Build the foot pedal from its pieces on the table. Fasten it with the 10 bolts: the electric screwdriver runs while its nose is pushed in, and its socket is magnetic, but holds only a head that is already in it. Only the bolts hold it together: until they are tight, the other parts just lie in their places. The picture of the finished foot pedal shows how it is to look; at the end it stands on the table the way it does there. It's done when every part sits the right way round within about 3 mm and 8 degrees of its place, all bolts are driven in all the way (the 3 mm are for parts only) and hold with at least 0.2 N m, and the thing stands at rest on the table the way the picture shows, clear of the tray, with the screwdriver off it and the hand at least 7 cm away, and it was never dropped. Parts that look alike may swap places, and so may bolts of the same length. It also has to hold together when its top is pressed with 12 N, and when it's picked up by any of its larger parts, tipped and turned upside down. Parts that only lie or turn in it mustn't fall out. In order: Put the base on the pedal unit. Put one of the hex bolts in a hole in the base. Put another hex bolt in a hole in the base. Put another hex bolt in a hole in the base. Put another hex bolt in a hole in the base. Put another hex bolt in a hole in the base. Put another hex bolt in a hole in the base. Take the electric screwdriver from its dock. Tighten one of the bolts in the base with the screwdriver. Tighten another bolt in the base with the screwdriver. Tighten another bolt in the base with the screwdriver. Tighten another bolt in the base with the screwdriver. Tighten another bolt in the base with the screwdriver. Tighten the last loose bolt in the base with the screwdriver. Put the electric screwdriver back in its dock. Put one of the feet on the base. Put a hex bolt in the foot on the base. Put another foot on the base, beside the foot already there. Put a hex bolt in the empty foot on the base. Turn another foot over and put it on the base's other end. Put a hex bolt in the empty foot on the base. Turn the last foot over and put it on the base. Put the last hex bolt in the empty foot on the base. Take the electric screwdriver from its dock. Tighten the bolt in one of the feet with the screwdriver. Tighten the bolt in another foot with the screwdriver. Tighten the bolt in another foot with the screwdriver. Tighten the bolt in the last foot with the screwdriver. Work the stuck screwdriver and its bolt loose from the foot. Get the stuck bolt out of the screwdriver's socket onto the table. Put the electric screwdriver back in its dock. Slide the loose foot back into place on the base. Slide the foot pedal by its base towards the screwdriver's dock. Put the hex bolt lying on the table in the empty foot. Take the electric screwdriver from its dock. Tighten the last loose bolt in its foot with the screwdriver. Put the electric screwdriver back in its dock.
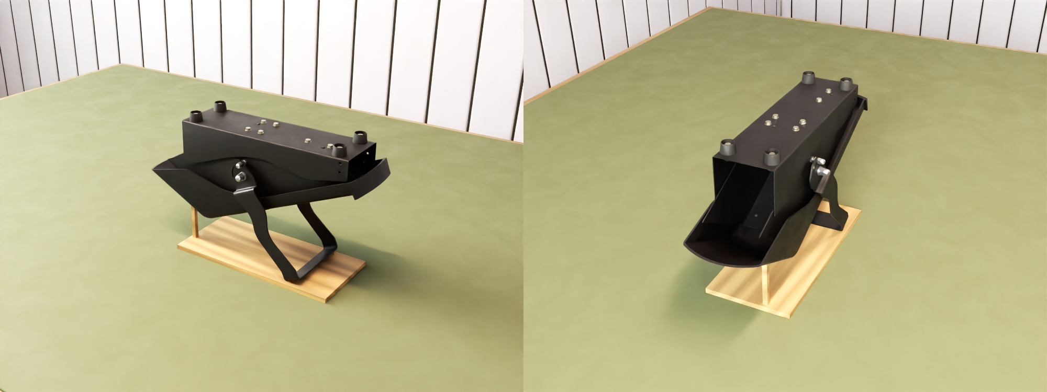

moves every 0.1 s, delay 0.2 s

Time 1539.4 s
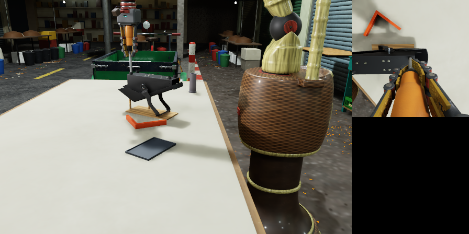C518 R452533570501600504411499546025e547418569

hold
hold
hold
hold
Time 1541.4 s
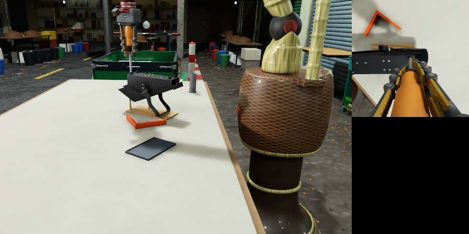C518 R452533570501600504411499546025e547418569

hold
hold
hold
hold
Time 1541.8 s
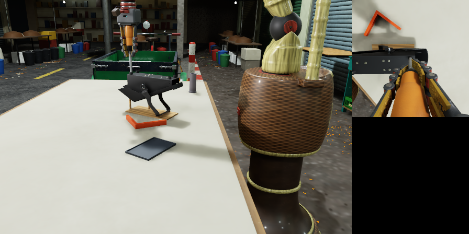C518 R452533570501600504411499546025e547418570

hold
hold
hold
hold
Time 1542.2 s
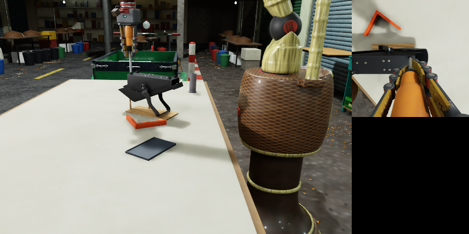C518 R452533570501600504411499546025e547418569

hold
hold
hold
hold
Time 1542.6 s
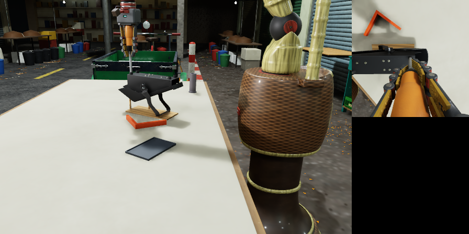C518 R452533570501600504411499546025e547418569

hold
hold
hold
hold
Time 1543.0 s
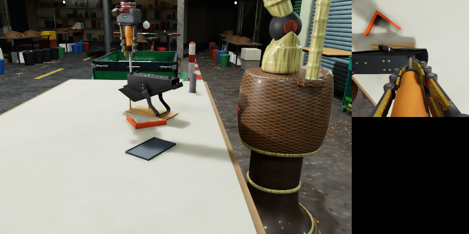C518 R452533570501600504411499546025e547418570

hold
hold
hold
hold
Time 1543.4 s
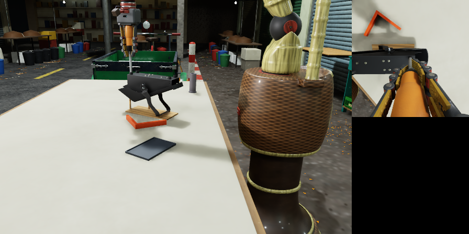C518 R452533570501600504411499546025e547418570

hold
hold
hold
hold
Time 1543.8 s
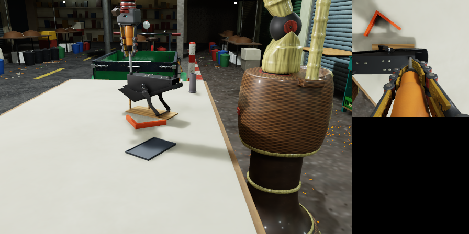C518 R452533570501600504411499546025e547418570

hold
hold
hold
hold
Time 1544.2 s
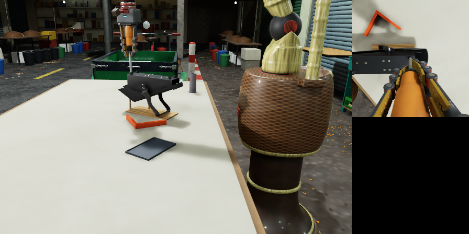C518 R452533570501600504411499546025e547418570

hold
hold
hold
hold
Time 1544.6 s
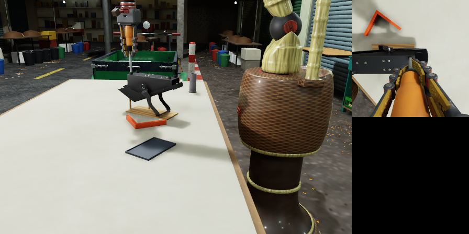C518 R452533570501600504411499546025e547418569

hold
hold
hold
hold
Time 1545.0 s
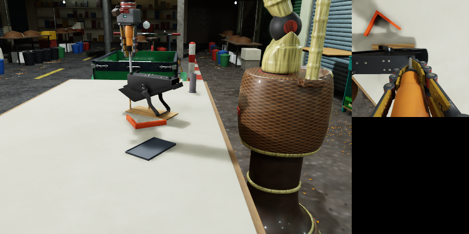C518 R452533570501600504411499546025e547418570

hold
hold
hold
hold
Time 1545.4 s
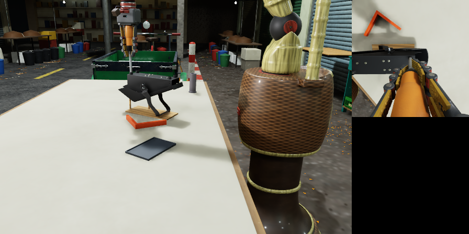C518 R452533570501600504411499546025e547418570

hold
hold
hold
hold
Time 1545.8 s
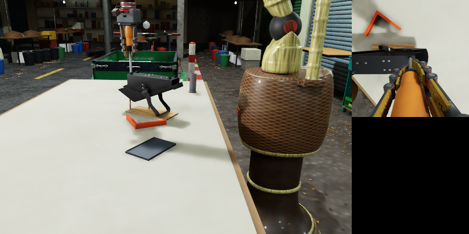C518 R452533570501600504411499546025e547418570

hold
hold
hold
hold
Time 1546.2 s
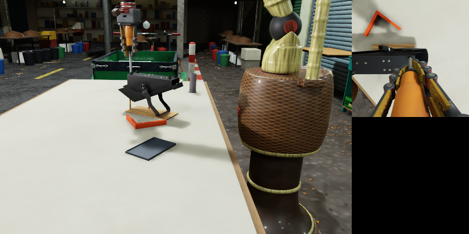C518 R452533570501600504411499546025e547418570

hold
hold
hold
hold
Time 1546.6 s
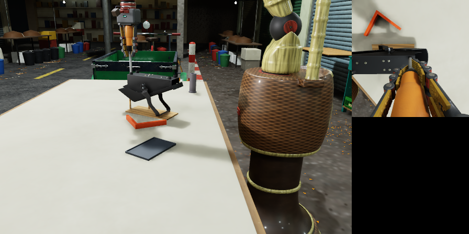C518 R452533570501600504411499546025e547418569

hold
hold
hold
hold
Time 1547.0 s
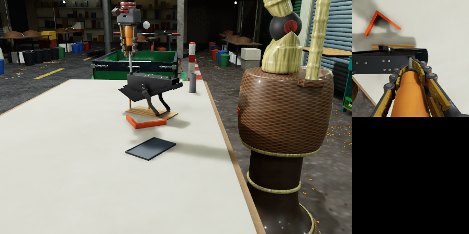C518 R452533570501600504411499546025e547418570

hold
hold
hold
hold
